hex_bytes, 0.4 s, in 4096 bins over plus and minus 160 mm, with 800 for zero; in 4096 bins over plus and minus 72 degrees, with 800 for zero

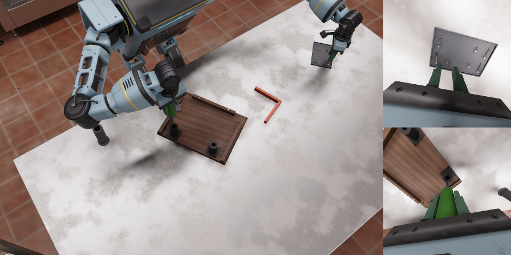R -69 1030 647, 0 100 1, -81 1 -59, 33. L 661 1164 1027, 0 100 -1, 27 1 96, 26. Base. Camera 1961, 1 88 48, 100 -1 0

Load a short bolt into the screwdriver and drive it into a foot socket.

7FA7FF789800800800FFF800800800800800800C3A800800800
